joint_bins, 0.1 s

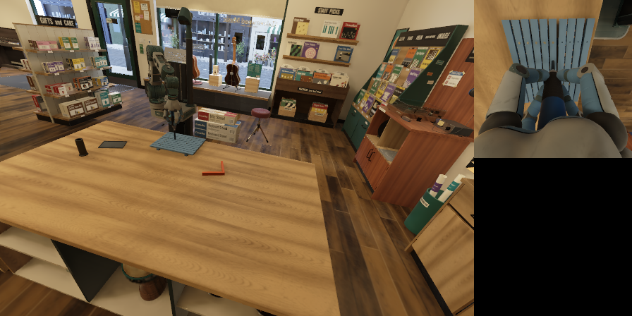R joints -7 -46 7 118 0 57 -84, 417 270 166, -2 -2 -100, -72 70 0, 25, tips 0 -23 156, 23 0 155, 0 22 156, -21 0 156. Torso joints 554. Base. Camera 1580 959 695, -84 -16 -51, -24 96 10

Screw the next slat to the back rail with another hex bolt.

121 131 136 117 128 131 133 17 128 128 128 128 128 128 128 128 128 128 128 128 128 128 128 128
